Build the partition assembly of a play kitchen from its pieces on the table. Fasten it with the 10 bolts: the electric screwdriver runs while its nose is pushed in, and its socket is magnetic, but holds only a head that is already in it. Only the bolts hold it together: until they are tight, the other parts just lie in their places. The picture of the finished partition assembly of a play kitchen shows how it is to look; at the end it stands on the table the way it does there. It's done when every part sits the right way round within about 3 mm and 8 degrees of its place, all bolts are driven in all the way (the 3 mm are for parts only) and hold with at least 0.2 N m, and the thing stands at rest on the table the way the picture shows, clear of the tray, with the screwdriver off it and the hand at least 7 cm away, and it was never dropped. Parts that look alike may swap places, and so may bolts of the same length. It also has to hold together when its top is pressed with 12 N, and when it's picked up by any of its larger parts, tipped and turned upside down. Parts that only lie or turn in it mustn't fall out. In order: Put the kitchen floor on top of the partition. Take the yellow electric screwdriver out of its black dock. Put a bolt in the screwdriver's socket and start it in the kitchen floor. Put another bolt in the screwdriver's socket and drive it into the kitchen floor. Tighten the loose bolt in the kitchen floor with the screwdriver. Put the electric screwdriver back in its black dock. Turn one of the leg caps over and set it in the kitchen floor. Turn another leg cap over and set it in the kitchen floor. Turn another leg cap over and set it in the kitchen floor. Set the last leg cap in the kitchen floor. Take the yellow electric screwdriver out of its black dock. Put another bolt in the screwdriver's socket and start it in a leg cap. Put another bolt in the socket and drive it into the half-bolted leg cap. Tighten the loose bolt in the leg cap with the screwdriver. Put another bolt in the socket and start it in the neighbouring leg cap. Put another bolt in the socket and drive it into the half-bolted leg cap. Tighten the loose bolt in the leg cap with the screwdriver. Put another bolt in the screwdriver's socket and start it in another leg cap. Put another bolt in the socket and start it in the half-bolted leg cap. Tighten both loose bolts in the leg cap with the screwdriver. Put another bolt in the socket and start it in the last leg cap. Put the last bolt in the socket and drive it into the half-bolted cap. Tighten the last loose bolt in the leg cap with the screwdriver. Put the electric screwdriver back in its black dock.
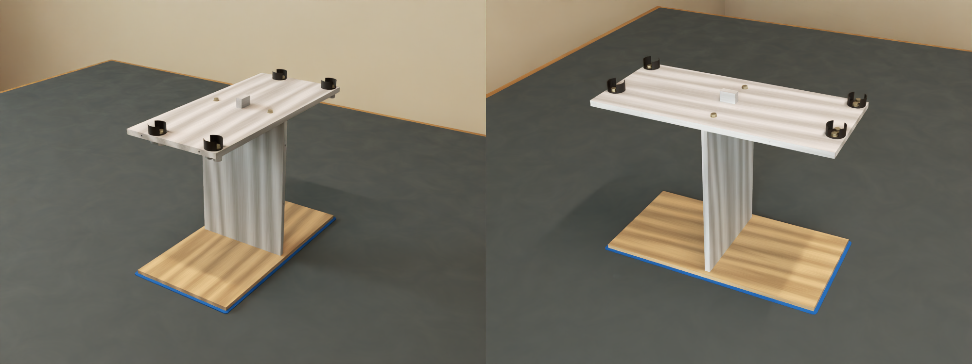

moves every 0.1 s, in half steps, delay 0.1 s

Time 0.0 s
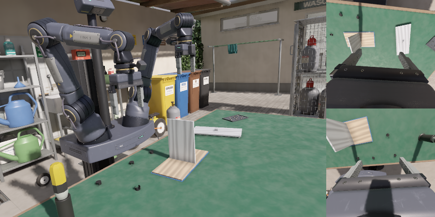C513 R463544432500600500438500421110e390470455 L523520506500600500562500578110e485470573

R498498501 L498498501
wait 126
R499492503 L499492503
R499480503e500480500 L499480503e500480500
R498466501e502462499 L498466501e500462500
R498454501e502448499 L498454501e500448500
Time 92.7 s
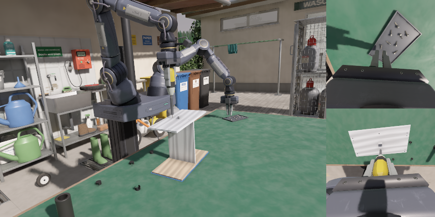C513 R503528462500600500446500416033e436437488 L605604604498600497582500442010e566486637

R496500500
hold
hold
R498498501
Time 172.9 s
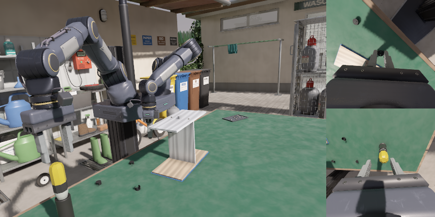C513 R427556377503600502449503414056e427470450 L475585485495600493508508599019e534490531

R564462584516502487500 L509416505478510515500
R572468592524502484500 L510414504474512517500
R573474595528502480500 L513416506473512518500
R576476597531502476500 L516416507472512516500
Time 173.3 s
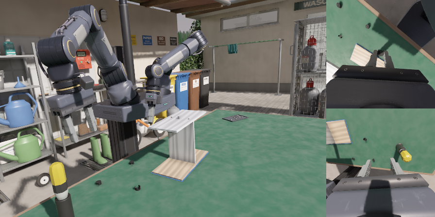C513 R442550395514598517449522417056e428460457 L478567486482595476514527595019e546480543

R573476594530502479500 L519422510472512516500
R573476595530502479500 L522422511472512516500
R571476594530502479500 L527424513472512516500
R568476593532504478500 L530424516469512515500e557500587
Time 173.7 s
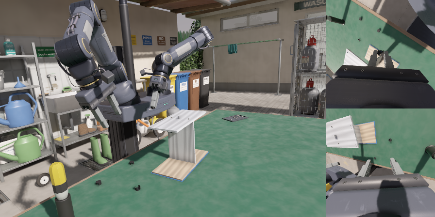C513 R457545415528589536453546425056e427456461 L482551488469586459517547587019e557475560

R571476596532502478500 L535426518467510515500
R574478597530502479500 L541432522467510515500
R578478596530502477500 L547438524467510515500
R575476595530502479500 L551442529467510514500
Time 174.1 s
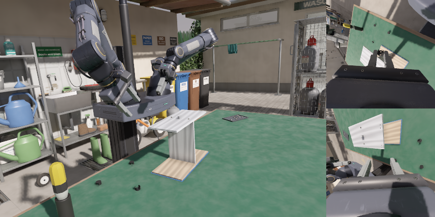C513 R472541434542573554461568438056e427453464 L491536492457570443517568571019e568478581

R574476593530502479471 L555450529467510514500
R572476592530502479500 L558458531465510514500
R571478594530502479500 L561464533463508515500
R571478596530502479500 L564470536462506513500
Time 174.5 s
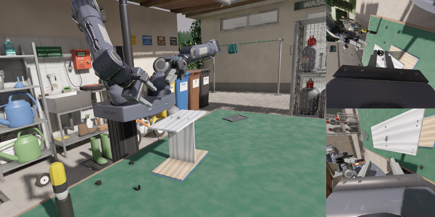C513 R488536454552553567471585456056e428452465 L504527499447550431514585550019e577498604

R571480594530502479500 L564478536463506511500
R570480592531502481500 L564484536461506511500
R571482590531500481500 L566492536461504511500
R570480592530500479500 L569498537461504511500
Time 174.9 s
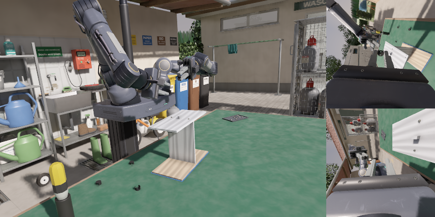C513 R503532473558529576484596476027e431455462 L518523506442525423508597525019e574533622

R569482591528502480500 L566502534465502510500
R566482588527502482500 L559506528471502508500
R564484584522500485500 L549510519481502506500
R561488581517500489500 L538514513486502503500
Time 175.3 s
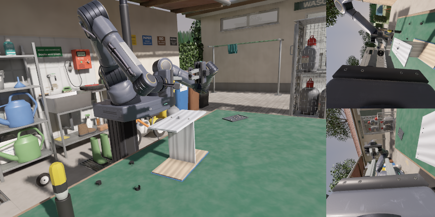C513 R517528492561506579496600495027e437461456 L531525512440504420502600504019e562558628

R556492574510500494500 L524514505492500501500
R545496557 L504508494
R534498542501502497500 L492504486500500500500
R522498528 L485500484
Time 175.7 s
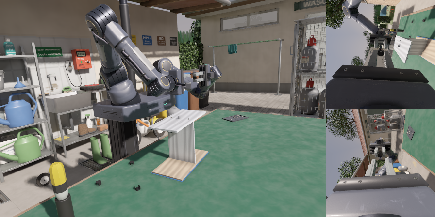C513 R528527505561500579500600500027e445465454 L533527512439500420501600500019e560562627

R510500515500500500500 L487498490
hold
R499498503 L496500500
hold
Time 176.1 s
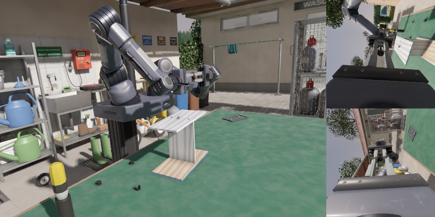C513 R529527506561500579499600500027e446465454 L532527510439500420501600500019e560562626

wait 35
R500500504
R504498509
R507498512
R508498514
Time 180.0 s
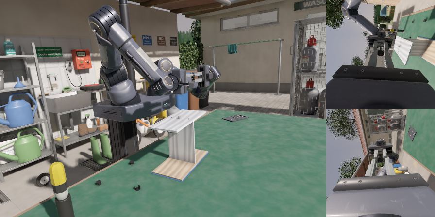C513 R530527507561500579500600500027e447466454 L532527510439501420501600500019e560562626

R508500514
R505500511
R503498507
hold
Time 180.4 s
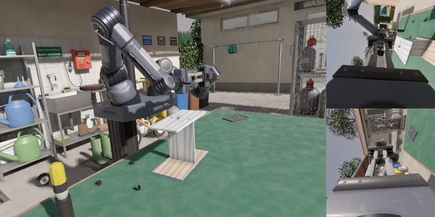C513 R532527510561500579499600500027e448466454 L532527510439501420501600500019e560562626

hold
R499498503500500500473
hold
hold
hold
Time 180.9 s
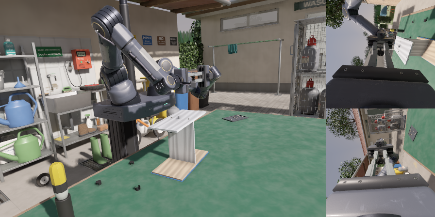C513 R532527510561500579499600500019e448466454 L532527510439500420500600500019e560562626

L498500501500500500500
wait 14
L497500499500500500515
L497500499500500500513
hold
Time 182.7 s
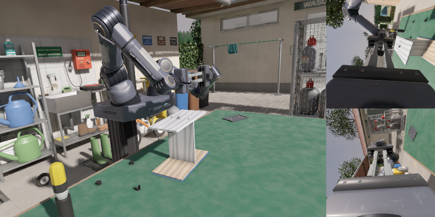C513 R532527510561500579499600500019e448466454 L532527510439500420500600500019e560563625

hold
R498500501 L496498502
R491500493 L504498509
R481500480498500501500 L512498519
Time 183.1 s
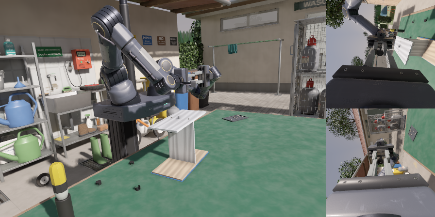C513 R532527510561500580499600501019e448466454 L532527510439500421500600500032e560563626

R467504462493500503500 L524498533
R459508446486500508500 L531498546
R451512432475500519500 L536498550
R445516423462500528500 L535500548
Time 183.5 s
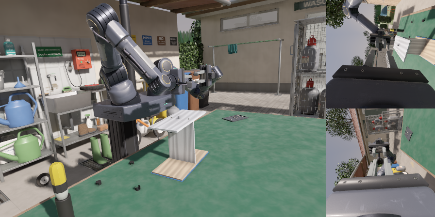C513 R525529501561508579495600493019e441459458 L538527518440500420500600500032e556563632

R443520417453500534500 L530498542
R444522419450498536500 L519498531
R446526414450498536500 L509498516
R445528412450498536500 L502500506
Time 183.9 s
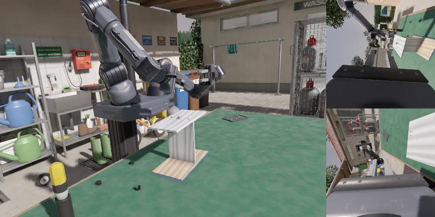C513 R513533483554547570472588462019e434448470 L544527526440500420500600500032e554564636

R442528411450498536500
R439528413450498536500
R439528413449498538500
R441528414449498538500
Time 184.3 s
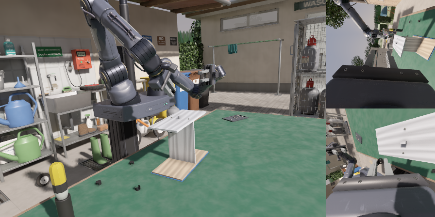C513 R501539465536580548454560435019e433443477 L544527526439500420500600500032e554564636

R444530415449498538500
R443534413450498537500
R446538416453498534500
R453542422462498528500
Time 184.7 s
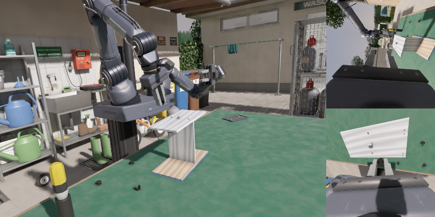C513 R489546446512598516444520420019e436442479 L544527526439500420500600500032e554564636

R468548448475498519500
R482550473487498510500
R494542491
R497530499
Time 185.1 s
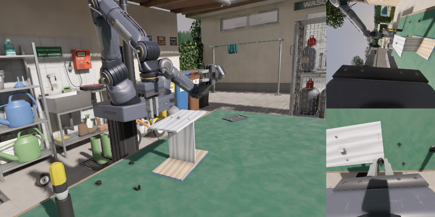C513 R484556437500600501443500418019e442444476 L544527526439500420500600500032e554564636

R499516503
hold
hold
hold
hold
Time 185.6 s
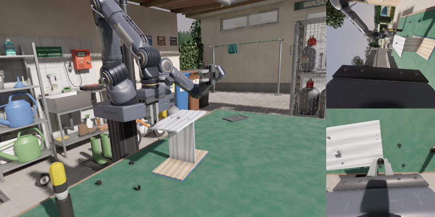C513 R484559437500600500443500417019e443445475 L544527526439500420500600500032e554564636

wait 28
R495502504
R487506512
R486508512
R491508506
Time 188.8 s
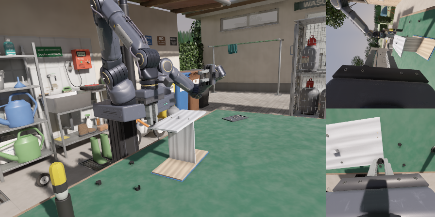C513 R482560438500600500443500417019e442445475 L544527526439500420500600500032e554564636

R496506502
R498506501
R498504501
R498504501
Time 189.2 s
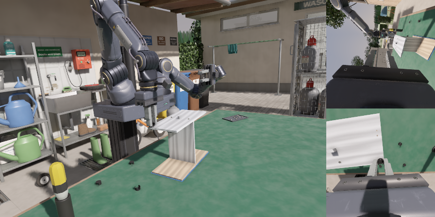C513 R482561438500600500443500418019e443445474 L544527526439500420500600500032e554564636

R498504501
hold
R498500501
hold
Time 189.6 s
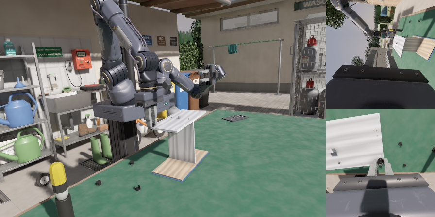C513 R482562438500600500443500418019e443445474 L544527526439500420500600500032e554564636

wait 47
R498500501500500500515
R498500501500500500511
hold
hold
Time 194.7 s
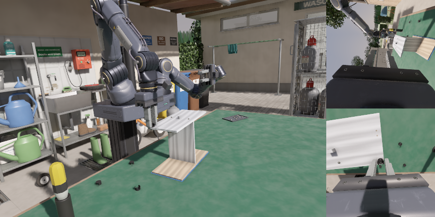C513 R482562438500600500444500417034e443445474 L544527526439500420500600500032e554564636

R498496501
R498482501
R495470504
R489466511500502500500
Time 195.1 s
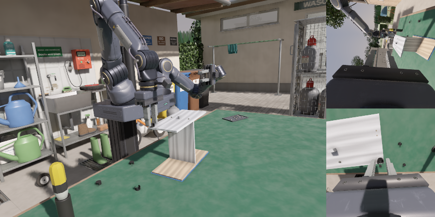C513 R482559438500600500443500417030e441444476 L544527526439500420500600500032e554564636

R479474517500508500500
R463498530500520500500
R449524544500530500505
R438550553500540500500
